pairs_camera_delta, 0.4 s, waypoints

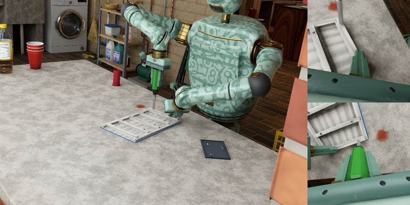R 12 -91 1754, -9 94 34, -70 -30 64, 31. L 77 49 1733, -26 34 91, 96 0 27, 0. Base. Camera 1415, 9 -94 -34

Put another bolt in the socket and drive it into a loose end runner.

R: position x=+0 y=+5 z=+2 rotation rx=-0.1 ry=+0.5 rz=-0.3 grip=-10 | L: position x=+0 y=+1 z=+0 rotation rx=+0.2 ry=-0.1 rz=+0.0 | base forward=+0 left=-1 turn_left=+0.0
